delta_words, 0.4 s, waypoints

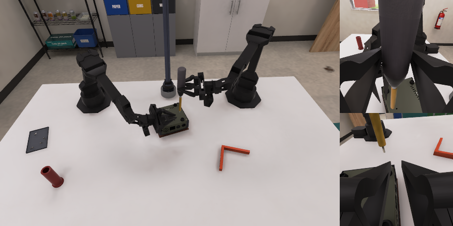R 3 669 627, 90 30 31, 30 6 -95, 14. L 34 510 657, -99 11 6, 6 1 100, 35. Camera 810, -2 71 70, 100 2 0

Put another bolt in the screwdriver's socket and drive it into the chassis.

R left 12 down 24 away 85 tipnear 5 ccw 4 tipleft 17 L left 11 down 19 away 87 cw 9 tipright 1 close 10
